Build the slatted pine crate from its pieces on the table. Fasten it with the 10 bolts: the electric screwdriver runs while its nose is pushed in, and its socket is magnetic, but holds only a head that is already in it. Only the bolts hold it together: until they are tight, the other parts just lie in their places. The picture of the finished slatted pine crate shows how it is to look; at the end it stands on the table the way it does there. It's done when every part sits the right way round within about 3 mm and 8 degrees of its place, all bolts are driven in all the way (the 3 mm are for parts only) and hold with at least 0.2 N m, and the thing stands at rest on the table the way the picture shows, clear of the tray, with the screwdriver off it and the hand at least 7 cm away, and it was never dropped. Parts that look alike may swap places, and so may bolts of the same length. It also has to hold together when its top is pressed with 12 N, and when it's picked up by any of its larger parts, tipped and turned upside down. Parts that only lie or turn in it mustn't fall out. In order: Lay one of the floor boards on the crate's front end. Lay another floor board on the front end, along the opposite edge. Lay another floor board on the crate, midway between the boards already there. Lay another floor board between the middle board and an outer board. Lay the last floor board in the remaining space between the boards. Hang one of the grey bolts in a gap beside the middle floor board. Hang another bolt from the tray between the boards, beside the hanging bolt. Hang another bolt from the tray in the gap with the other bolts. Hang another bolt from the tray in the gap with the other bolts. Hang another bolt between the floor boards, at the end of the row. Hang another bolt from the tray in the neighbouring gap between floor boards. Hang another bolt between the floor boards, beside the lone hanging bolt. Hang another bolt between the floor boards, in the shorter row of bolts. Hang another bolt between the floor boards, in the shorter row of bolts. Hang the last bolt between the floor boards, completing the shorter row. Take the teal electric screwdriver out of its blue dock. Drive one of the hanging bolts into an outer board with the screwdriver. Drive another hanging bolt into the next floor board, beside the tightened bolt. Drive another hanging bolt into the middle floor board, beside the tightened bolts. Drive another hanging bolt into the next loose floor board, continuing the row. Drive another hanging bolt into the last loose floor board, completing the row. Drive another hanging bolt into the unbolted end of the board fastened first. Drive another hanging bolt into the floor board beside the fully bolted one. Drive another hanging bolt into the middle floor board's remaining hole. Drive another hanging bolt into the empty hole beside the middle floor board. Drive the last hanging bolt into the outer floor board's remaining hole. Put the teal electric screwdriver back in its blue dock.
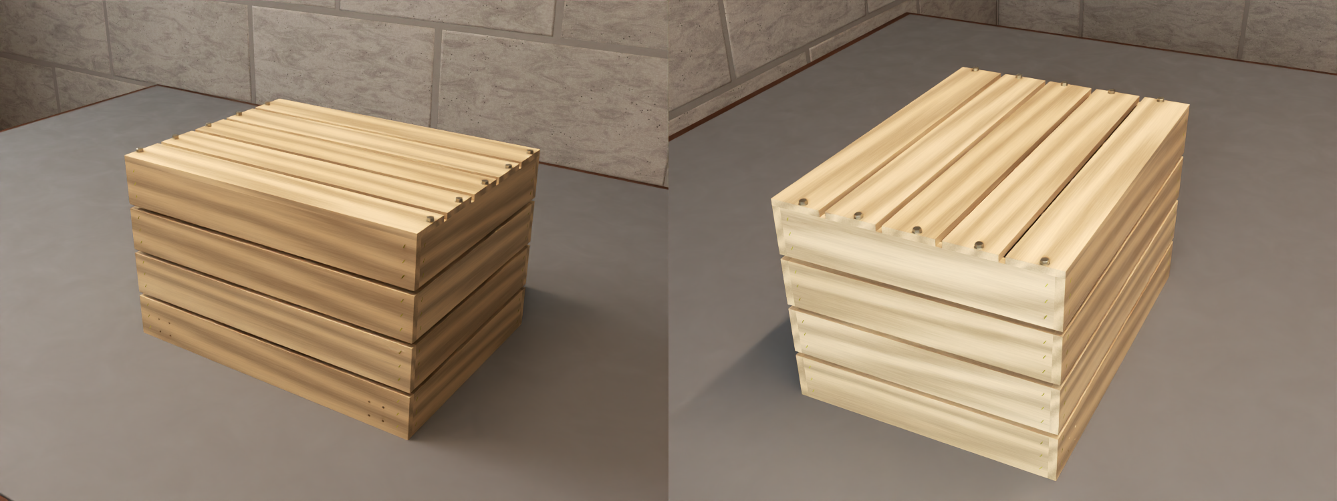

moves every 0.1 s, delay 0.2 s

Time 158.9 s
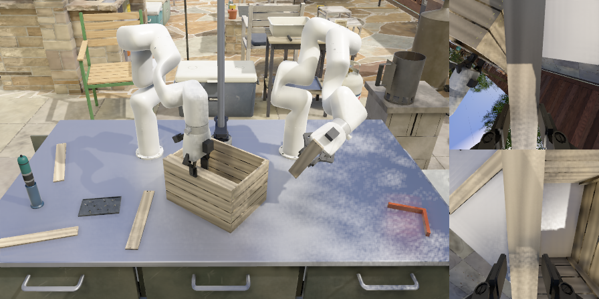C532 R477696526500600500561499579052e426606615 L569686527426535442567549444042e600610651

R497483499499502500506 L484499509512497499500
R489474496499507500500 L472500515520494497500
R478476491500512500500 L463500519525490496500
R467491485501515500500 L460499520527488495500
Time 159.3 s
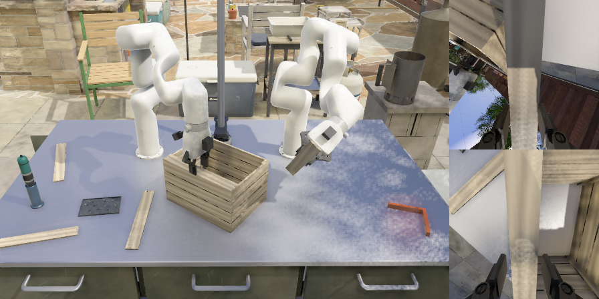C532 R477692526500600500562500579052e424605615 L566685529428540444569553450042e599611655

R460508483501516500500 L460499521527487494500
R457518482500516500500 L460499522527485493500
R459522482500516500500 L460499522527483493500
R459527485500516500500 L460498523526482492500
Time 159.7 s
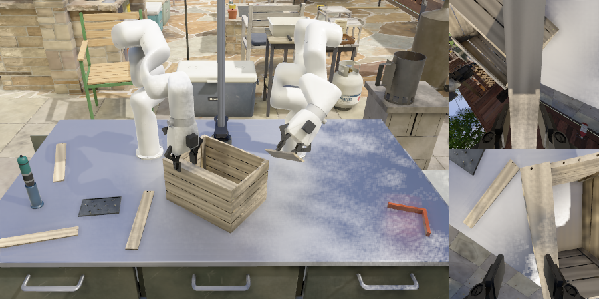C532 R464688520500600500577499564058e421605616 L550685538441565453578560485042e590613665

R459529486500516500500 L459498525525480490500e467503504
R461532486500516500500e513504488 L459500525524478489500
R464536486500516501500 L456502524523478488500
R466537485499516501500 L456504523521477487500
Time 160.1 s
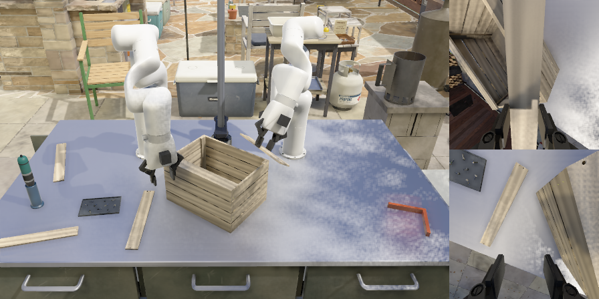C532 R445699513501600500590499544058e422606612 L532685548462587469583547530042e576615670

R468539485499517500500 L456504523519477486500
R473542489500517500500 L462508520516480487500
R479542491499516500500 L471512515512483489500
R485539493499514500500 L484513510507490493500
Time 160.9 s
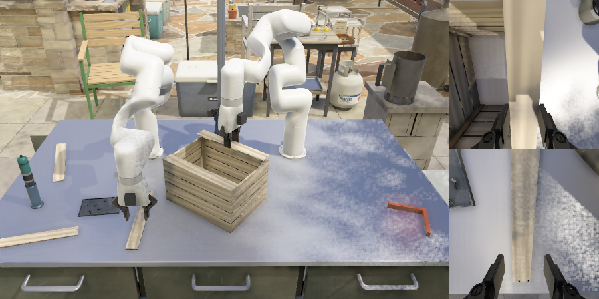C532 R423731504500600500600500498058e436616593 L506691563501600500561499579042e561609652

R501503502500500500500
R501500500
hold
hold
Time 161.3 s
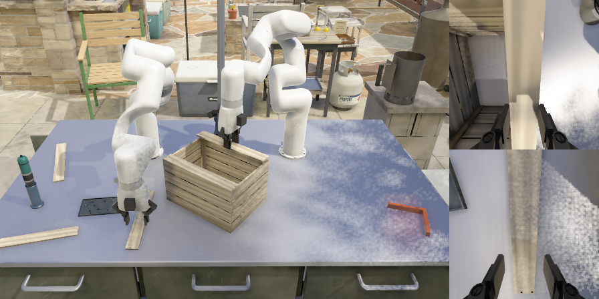C532 R423736504500600500600500497058e437618592 L506692563500600500561500579042e561609652

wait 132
L500501500
L500505500
L500508500
L501506500
L500503500
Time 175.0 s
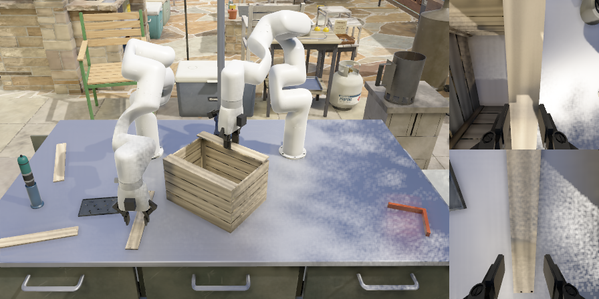C532 R423736504500600500600500497058e437618592 L506693563500600500561500579042e561609652

L500502500
L500502501
hold
L500501501
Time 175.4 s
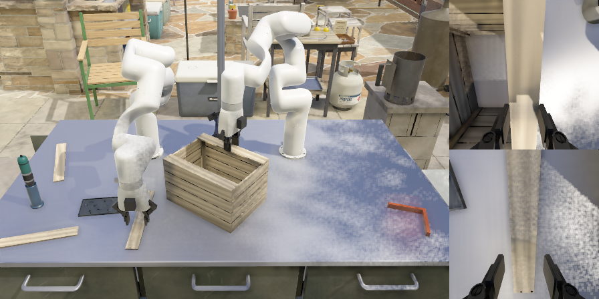C532 R423736504500600500600500497058e437618592 L506695563500600500561500579042e561609651

L500501500
L500501500500500501514
L500501500500500501510
L500501500500500500500
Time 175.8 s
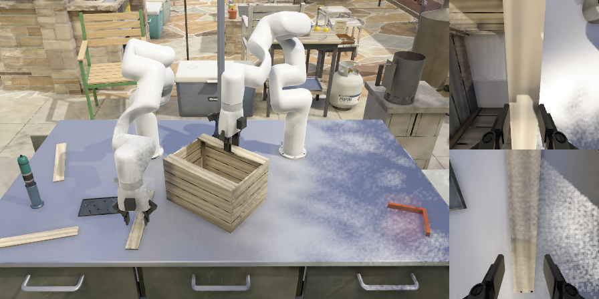C532 R423736504500600500600500497058e437618592 L506695564500600500561500579042e561609652

L500500500
hold
hold
hold
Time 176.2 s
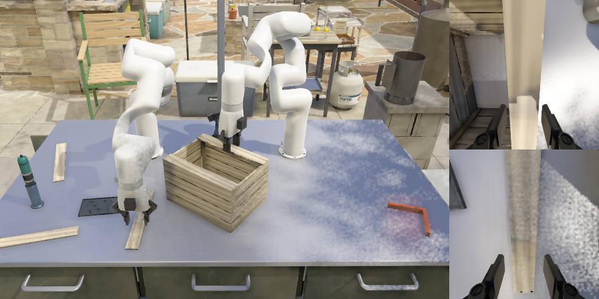C532 R423736504500600500600500497058e437618592 L506695564500600500561500580052e561609652

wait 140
R500503500 L500496500
R499508500 L500490501500500500506
R499512500 L500484499499505505500
R499512499 L500483497499514512500
R501509500e506506496 L501481492498519518500
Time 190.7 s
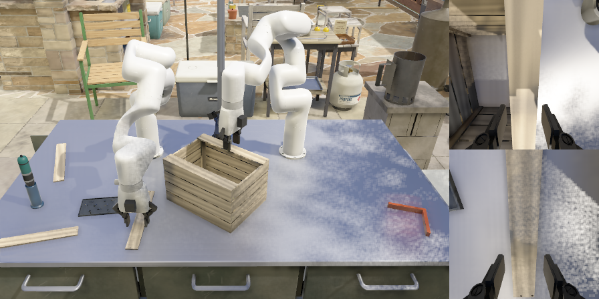C532 R423738504500600500600500497058e437618591 L506693564499600500561501579056e561609653

R501505501500500500475 L502481488496522520500
L502480485494522521500
L502481485493522522500e513498498
R500501500 L501481485491521522500
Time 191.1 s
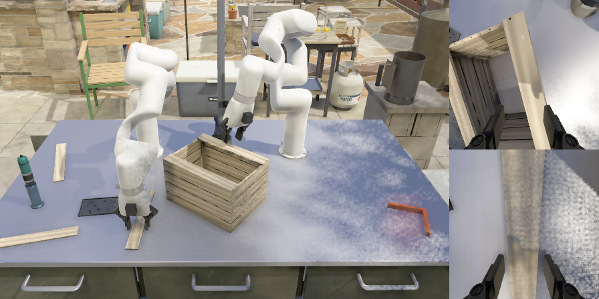C532 R423741504500600500600500497057e439620589 L506684560472596499579523557058e568609656

L501481483489520522500
L501482483487520521500
L501483484485519521500
L500483484484517522500
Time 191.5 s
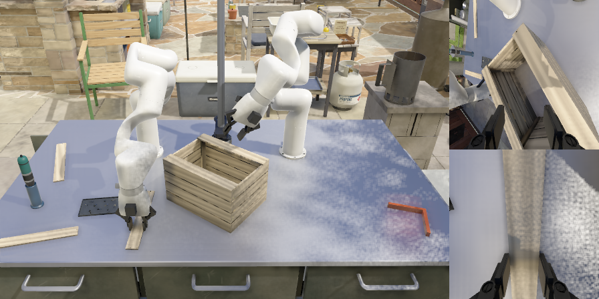C532 R423741504500600500600500497042e439620589 L507676553442582499579556525058e573608654

L500482482483516522500
R500499500 L499481481481514522500
R500496500 L499480481480513522500
R500491499 L499482481479511522500
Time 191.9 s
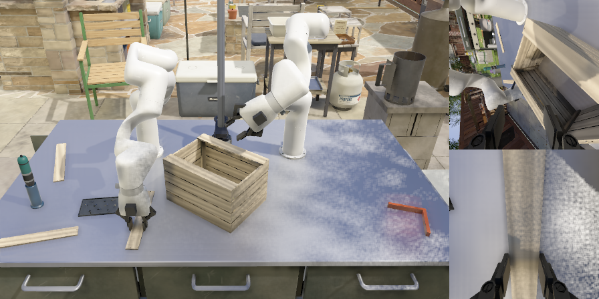C532 R423741504500600500600500497041e439620589 L506668545420559500559580490058e578606647

R500485499 L498482482478509522500
R501474499500498495500 L496482484477508522500
R502462500500494488500 L495482484477506522500
R502451500500491483500 L491485486479504520500
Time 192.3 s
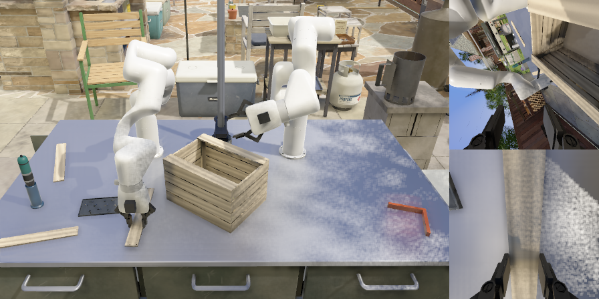C532 R423736504501600499600499498041e438619591 L506660537405530499527585455058e579604638

R505445501499490480500 L489490489482502517500
R508443501498489479500 L486495494488501512500
R508444501498490478500 L486498498
R512443503497490478500 L486500501
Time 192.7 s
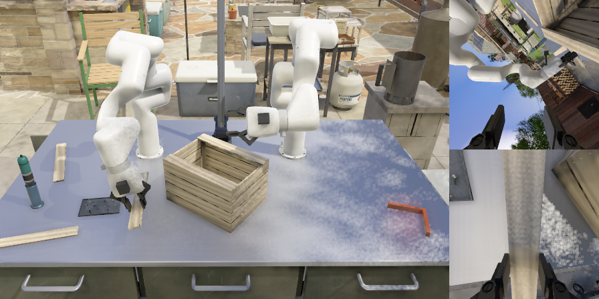C532 R425715504526597499596474511041e426611599 L502654532400503499503572431058e578603627

R515446506496490478500 L489499500
R519448508495490478500 L493501500500500500500
R520449507494491479500
R525449507493491479500
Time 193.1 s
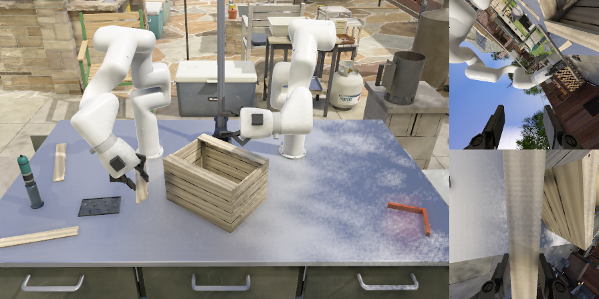C532 R430691506555584499581447527041e417607605 L496654531400500500501571429058e577603624

R529449507493492478500
R533452508493493478500
R536455510492493478500
R540459513491494478500
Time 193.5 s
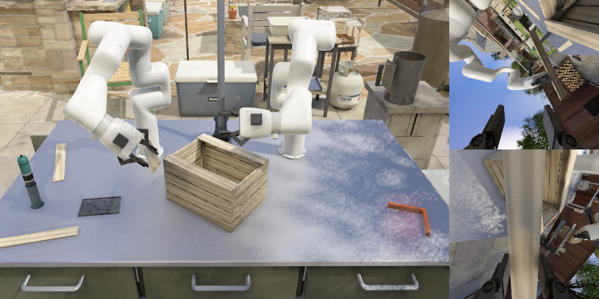C532 R441670509578563499557430542041e413606611 L496654531400500500500571429058e577603624

R544463514491495478500
R547470514490496478500
R549476514490497478500
R548481514490498479500
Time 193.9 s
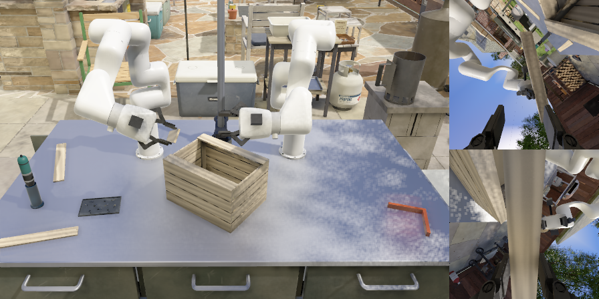C532 R459653515593536500529423557041e411604616 L496654531400500499500571429058e577603624

R547484514491498481500
R537489512493499485500
R524495508495500490500
R512498504498501494500
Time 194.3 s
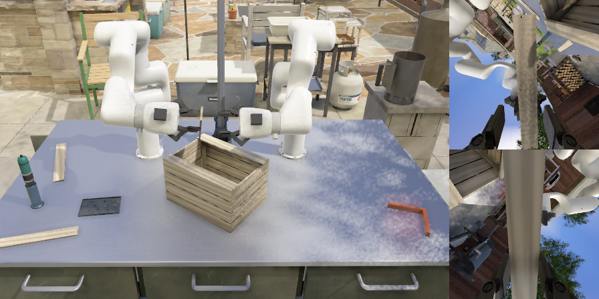C532 R480645521600507501505427568041e411604620 L496654531400500499500571429058e577603624

hold
hold
hold
R500500500
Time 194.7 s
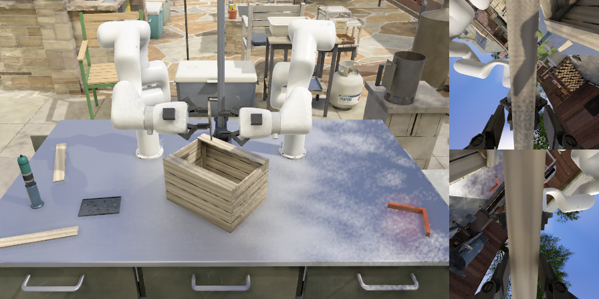C532 R485644522600500500500429571041e412604620 L496654531400500499501571429058e577603624

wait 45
L498500500
L493499500
L487499501
L485499501
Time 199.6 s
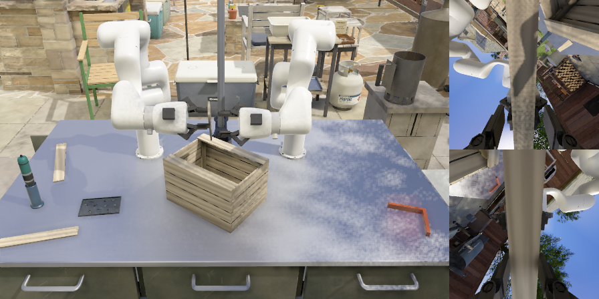C532 R484644522600500500500429570041e412604620 L496654531400500499501571429058e577603624

L487501501501499501500
L492500500
L497501500
hold
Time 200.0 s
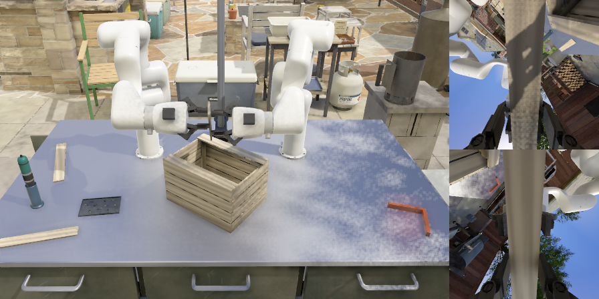C532 R485644522600500500500429570041e412604620 L490653532400499499500571430058e576604623

L500500500500500500475
hold
hold
hold
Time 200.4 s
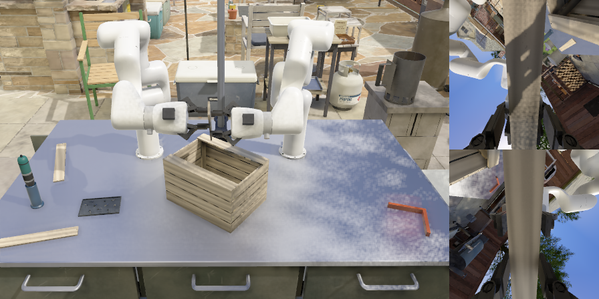C532 R484644522600500500500429570041e412604620 L490654532400499499500571430055e576604623

hold
hold
hold
hold
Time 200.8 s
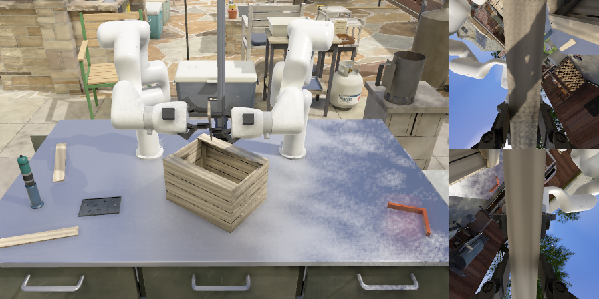C532 R484644522600500500500429570041e412604620 L490653532400499499500571430042e576604623

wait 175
R500500500499500500516
hold
R500500500500500500500
hold
hold
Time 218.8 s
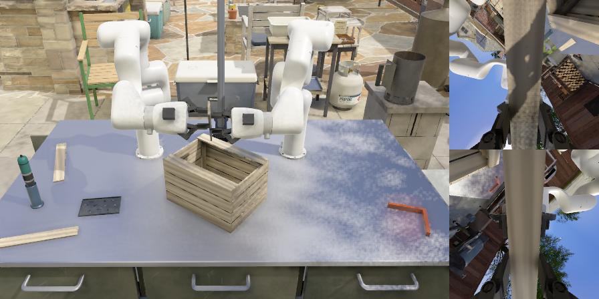C532 R485644522600500500500429571042e412604620 L490654532400499499500571429042e576604623

hold
R499500500 L502500500
R496500500 L506500501
R491500499 L510495501497501496500
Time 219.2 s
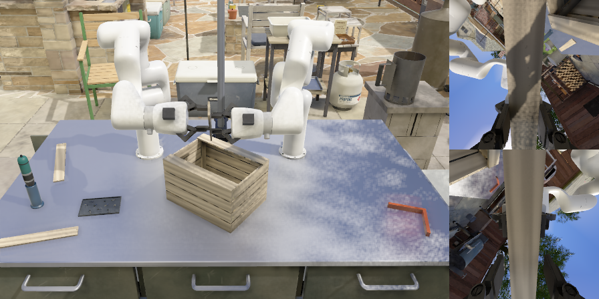C532 R485644522600500500500429571057e412604620 L490654532400499499500571430042e576604623

R484500498 L511485503490501488500
R475503497505500502500 L510475504483502481500
R464509494515500507500 L505474508480503477500
R454515495523501511500 L500482513479505475500
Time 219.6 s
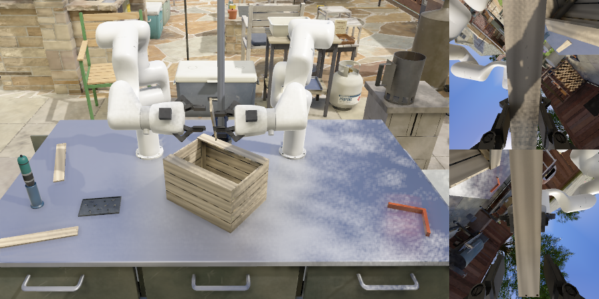C532 R481644522600500500500429571057e411604620 L493651532400507499505566425042e577603628

R451520501527502512500 L493498519479508475500
R451523507528504512500 L490516519480510475500
R453525511528505513500 L490528515481511475500
R456524513527506513500 L495532509482512475500
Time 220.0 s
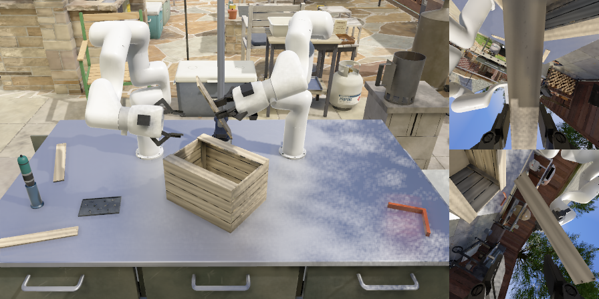C532 R462650521599513500512412546057e410604620 L494644538409541500516535408042e579604639

R456526515528507513500e491500509 L497535507484515475500
R456524516527509513500 L498535505485516476500
R456523516526510513500 L499535503487517475500
R456524518526511513500 L500536502488519475500
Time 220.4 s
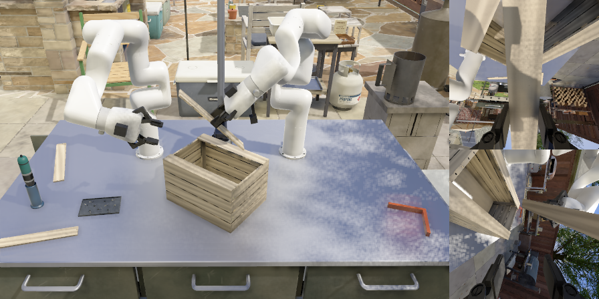C532 R442661527595531500531405503057e406604623 L491658543430572500504504400042e577604640

R456525519526512513500 L501536501490520475500
R456525519525513513500 L501535501492520476500
R455523519524514513500 L502534502494521476500
R453523520523516514500 L502532502496520477500
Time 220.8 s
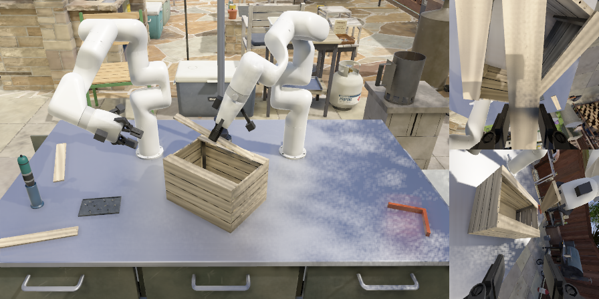C532 R423672535587549499544420460057e404604628 L491673544461592500474489404042e573603632

R454524521522517514500 L501528502498517480500
R454525521521518513500 L500522501499513485500
R453526521521519513500 L500517501
R453525520520520513500 L499510502
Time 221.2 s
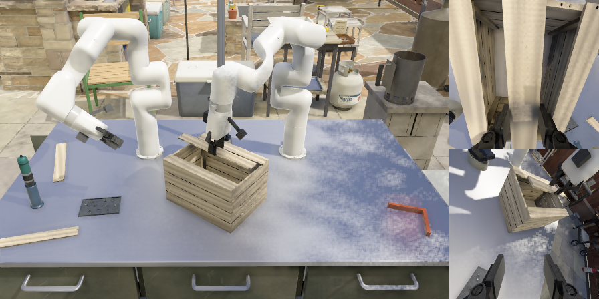C532 R403682544577564499543448426057e403604631 L491687544493600500444496417042e569604619

R453525520520521514500 L499505501500500500500
R455524520518521513500
R456525521517523513500
R456525522516524514500
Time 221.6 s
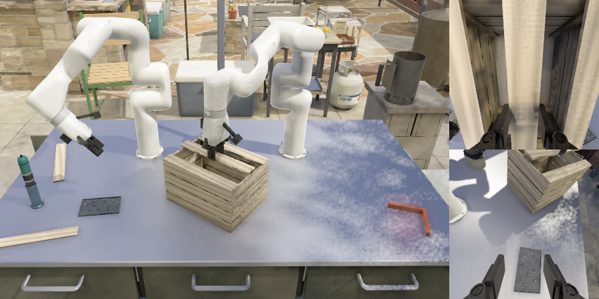C532 R382693553563578500522482404057e403604631 L491692545500600500439500421042e567605616

R457525521514524514500
R456525522513525514500
R457526525512526513500
R460525526511526513500
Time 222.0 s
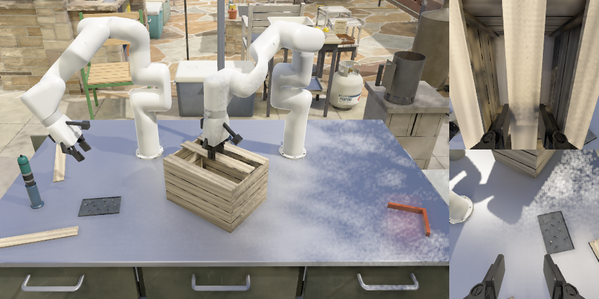C532 R363703563547588500487506401057e404604630 L491692545500600500439500420042e567605616

R460526529510527514500
R459526529508528514500
R461525529506528513500
R462525529505527513500
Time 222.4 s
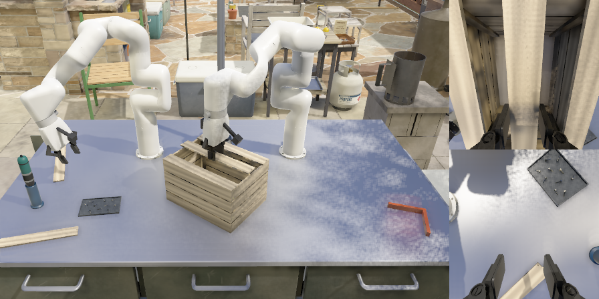C532 R345715575530595500447517417057e403604628 L491692545500600500439500420042e567605616

R462526531504528514500
R469523530503526513500
R476520530502523511500
R485517521500516508500
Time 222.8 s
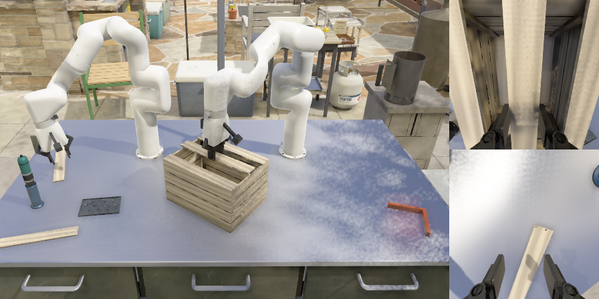C532 R328726588512599500416510447057e401605622 L491692545500600500439500420042e567605616

R493515512500508505500
R498510501
R499505499500500501500
hold
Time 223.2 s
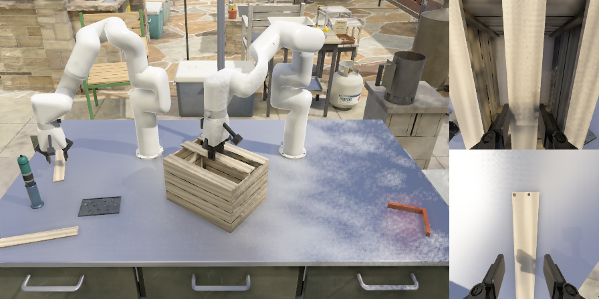C532 R321733598501600500405501470057e398606617 L491692545500600500439500420042e567605616

hold
hold
hold
hold
hold
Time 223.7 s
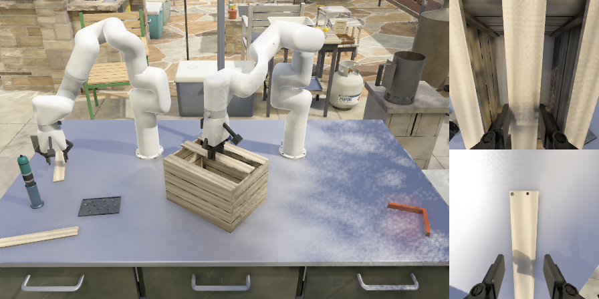C532 R320734597500600500405500470057e398606616 L491692545500600500439500420042e567605616

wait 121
L500501500
L500505500
L500509501501500500500
L500507501
L499503500
L500502500
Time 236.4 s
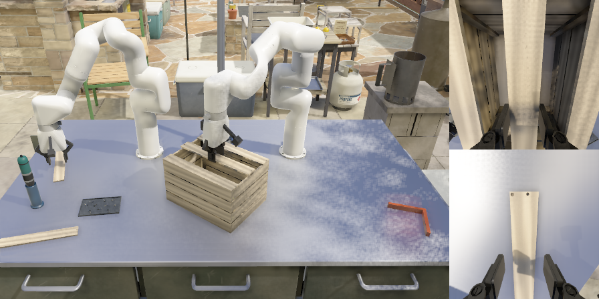C532 R320734597500600500405500470057e398606616 L491694545500600501439501420042e567605615

L500503500
hold
L500501500
hold
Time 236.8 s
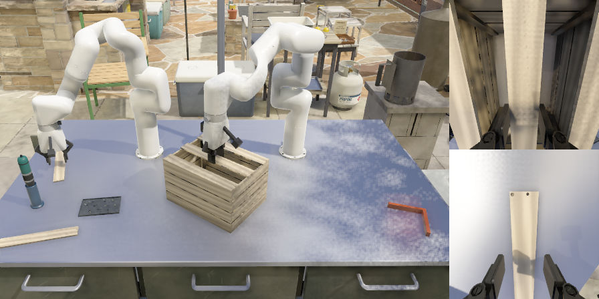C532 R320734597500600500405500470057e398606616 L491695545500600501439500420042e567606615

L500501500500500500515
L500501500500500500510
hold
hold
hold
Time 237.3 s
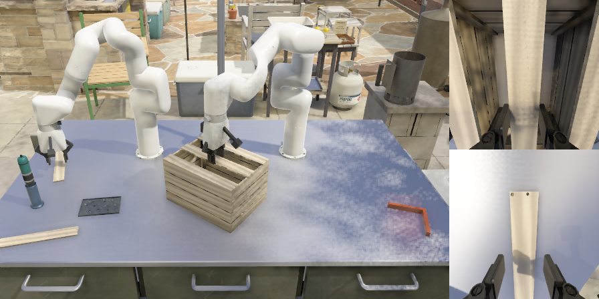C532 R320734597500600500405500470057e398606616 L491696545500600501439500420047e567606614

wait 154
R500501500 L500499500
R501506499 L500493500
R501513499 L500486499500498501506
R500515500 L500485499500490507500
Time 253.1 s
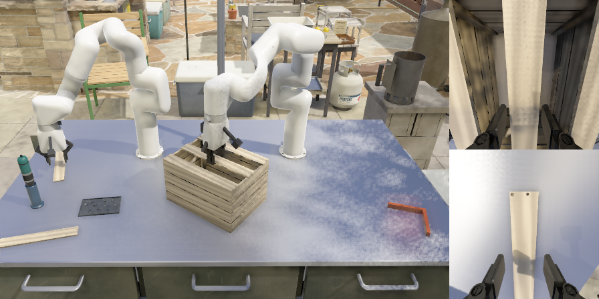C532 R320734597500600500405500470057e398606616 L491696545500600501439501420052e567606614

R499514501 L501488498501481514500
R499509501 L502489497503475518500
R501505500500500500475 L504490496505473519500
L505491495507473519500
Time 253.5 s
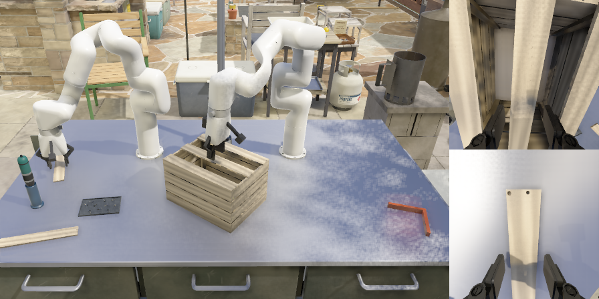C532 R320740597500600500405500470057e395608609 L491690544489599501452495412058e569604620

L506491495509474520500
R500500501 L507491495511475520500
L507491495513475520500
L506491495514477520500
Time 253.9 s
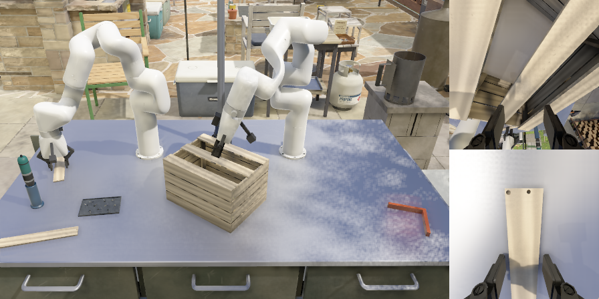C532 R320741597500600500405500470050e394609608 L493686543461592501492497400058e573603629

L506491494516478520500
L507492494518479520500
R500500500 L508492494520480520500
R500498500 L507492493521482520500
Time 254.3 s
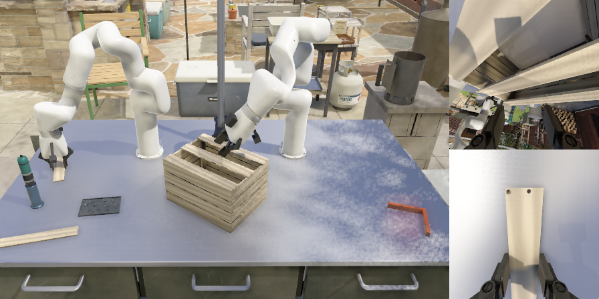C532 R320741597500600500405500470042e394609608 L496682540436577500525521405058e575603633

R500495499 L506492493522483520500
R500489499 L507493494523485520500
R500484497500498499500 L507493494524487520500
R504476484500491495500 L508493493525489520500
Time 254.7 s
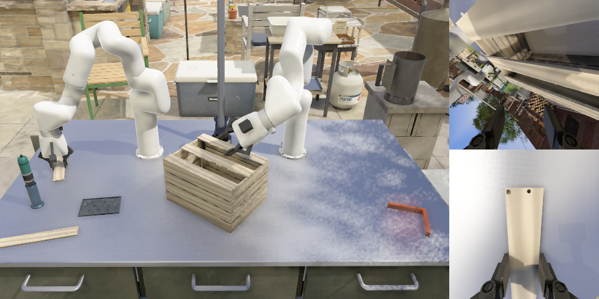C532 R321740597500600500405500470041e395608609 L499678537416555500538558428058e576603632

R512470469499483491500 L507492493526491521500
R521469465499479488500 L506491492526494520500
R530469465498478486500 L503491492526496519500
R537470465496477486500 L499492493523497518500
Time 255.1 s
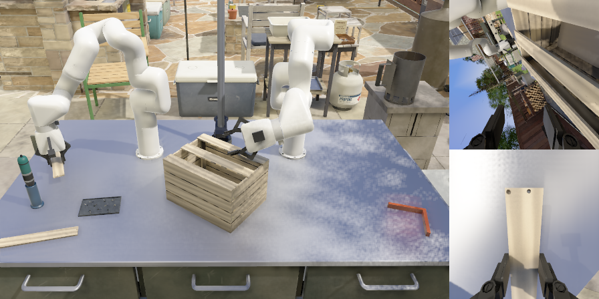C532 R323731590506600499410505458041e399606616 L502675534404528499526589463058e576603625

R541471469495477486500 L494495497519498515500
R544473474494477486500 L490498499511500508500
R546472475493477486500 L487500500
R546474477492478486500 L487501500500500501500
